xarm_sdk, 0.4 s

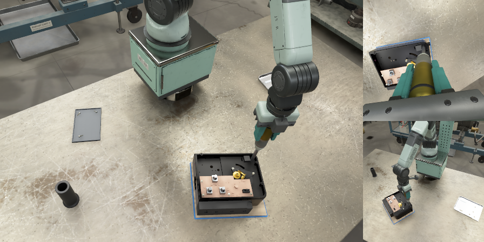R 473 -11 216, 0 5 -100, 52 85 5, 33. Camera 662 -489 829, -46 40 -80, 57 82 8
arm.set_servo_cartesian([472.8, -10.5, 215.9, 177.2, -1.4, 148.6])
arm.set_gripper_position(299)

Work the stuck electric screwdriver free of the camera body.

arm.set_servo_cartesian([473.7, -10.3, 214.6, 177.2, -1.9, 148.6])
arm.set_gripper_position(0)
